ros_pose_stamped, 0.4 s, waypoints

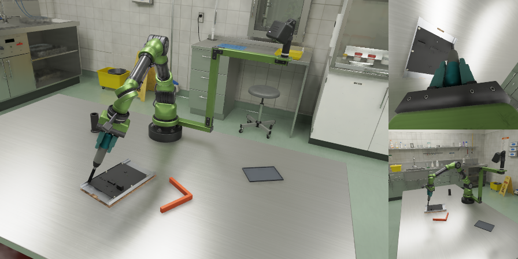R 482 9 178, 10 -38 -92, 44 -81 39, 31. Camera 1200 601 703, -84 -31 -44, -38 92 7
pose: {position: {x: 0.4823, y: 0.0087, z: 0.1777}, orientation: {x: 0.952, y: 0.230, z: 0.006, w: 0.201}}
gripper: {position: 0.0314}

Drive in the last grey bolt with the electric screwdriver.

pose: {position: {x: 0.4785, y: 0.0126, z: 0.1864}, orientation: {x: 0.948, y: 0.240, z: 0.003, w: 0.207}}
gripper: {position: 0.0000}
